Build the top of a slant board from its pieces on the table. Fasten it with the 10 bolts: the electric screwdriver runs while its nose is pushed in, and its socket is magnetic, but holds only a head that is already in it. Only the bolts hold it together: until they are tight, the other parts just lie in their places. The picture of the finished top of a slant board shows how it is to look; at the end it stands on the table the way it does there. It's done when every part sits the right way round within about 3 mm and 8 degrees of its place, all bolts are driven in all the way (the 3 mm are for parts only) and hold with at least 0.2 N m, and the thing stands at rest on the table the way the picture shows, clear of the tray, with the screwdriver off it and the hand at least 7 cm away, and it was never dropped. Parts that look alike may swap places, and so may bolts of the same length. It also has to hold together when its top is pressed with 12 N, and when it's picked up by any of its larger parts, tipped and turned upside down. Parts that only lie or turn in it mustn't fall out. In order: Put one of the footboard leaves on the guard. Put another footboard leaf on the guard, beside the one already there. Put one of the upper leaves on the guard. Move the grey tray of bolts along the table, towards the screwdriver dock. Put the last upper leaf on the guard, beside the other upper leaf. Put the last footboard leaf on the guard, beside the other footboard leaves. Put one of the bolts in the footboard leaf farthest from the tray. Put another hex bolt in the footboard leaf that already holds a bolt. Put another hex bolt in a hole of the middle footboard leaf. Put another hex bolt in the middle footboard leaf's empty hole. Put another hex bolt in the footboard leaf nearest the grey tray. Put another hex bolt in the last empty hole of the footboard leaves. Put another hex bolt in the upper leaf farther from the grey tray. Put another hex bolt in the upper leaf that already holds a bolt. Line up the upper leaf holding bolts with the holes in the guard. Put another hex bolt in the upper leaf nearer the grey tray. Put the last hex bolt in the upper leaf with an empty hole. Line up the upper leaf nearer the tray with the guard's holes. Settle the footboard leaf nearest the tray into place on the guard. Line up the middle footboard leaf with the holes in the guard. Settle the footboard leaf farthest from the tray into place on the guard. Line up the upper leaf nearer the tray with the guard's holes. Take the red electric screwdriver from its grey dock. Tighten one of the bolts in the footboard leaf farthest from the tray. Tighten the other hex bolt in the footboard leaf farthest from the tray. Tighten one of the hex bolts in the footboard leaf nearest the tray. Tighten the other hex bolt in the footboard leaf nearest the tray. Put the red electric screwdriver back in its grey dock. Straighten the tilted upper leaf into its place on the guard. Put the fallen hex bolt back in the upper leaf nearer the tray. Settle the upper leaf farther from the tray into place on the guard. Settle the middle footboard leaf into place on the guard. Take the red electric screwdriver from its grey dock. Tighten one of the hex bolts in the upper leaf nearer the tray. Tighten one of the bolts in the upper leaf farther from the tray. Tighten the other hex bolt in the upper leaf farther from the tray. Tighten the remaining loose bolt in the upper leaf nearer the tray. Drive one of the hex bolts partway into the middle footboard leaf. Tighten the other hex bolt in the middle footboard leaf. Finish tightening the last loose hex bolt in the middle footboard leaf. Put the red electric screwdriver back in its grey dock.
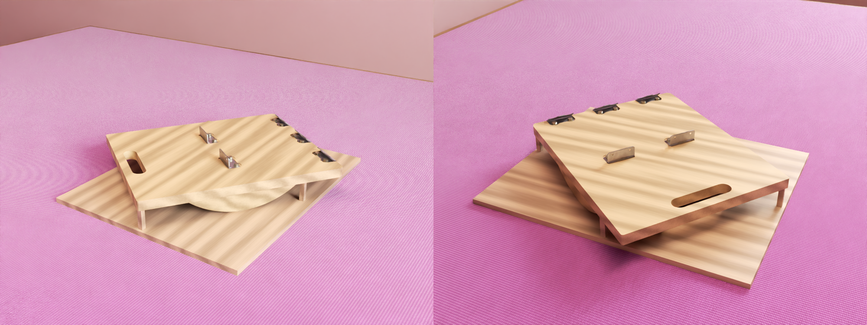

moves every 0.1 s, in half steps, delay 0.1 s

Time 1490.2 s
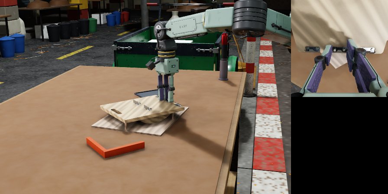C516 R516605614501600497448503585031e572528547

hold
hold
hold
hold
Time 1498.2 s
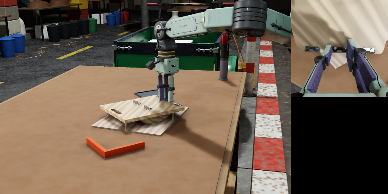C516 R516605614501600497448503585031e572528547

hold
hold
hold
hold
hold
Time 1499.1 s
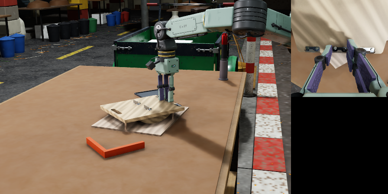C516 R516605614501600497448503585031e572528547

hold
hold
hold
hold
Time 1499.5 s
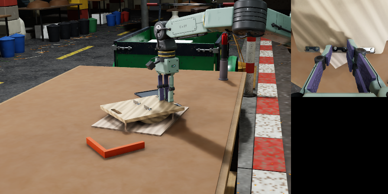C516 R516605614501600497448503585031e572528547

hold
hold
hold
hold
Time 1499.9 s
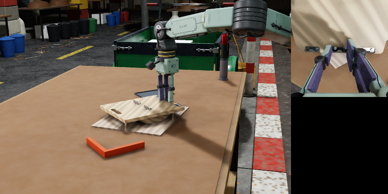C516 R516605614501600497448503585031e572528547

hold
hold
hold
hold
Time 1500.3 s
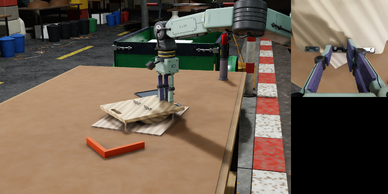C516 R516605614501600497448503585031e572528547

hold
hold
hold
hold
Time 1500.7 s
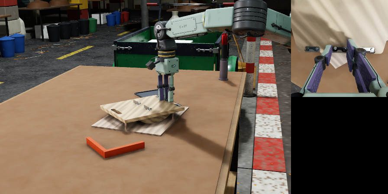C516 R516605614501600497448503585031e572528547

hold
hold
hold
hold
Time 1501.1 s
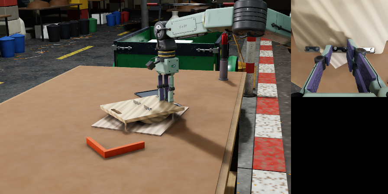C516 R516605614501600497448503585031e572528547

hold
hold
hold
hold
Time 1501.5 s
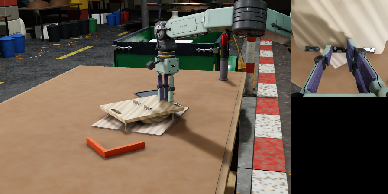C516 R516605614501600497448503585031e572528547

hold
hold
hold
R500498500
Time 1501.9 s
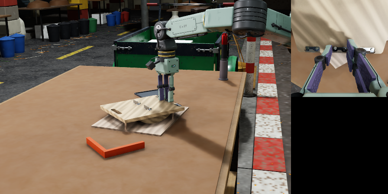C516 R516605614501600497448503585031e572528547

R500496500
R500494500
R500494500
hold
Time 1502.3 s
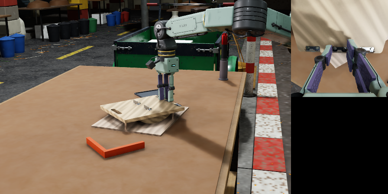C516 R516604614501600497448503585031e573527547

hold
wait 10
R500502500
R499508499
R499508499
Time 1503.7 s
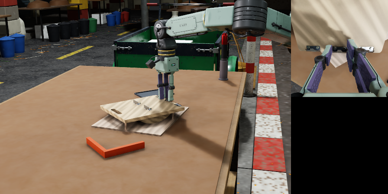C516 R516604614501600497448503585031e573527547

R500504500
hold
hold
hold
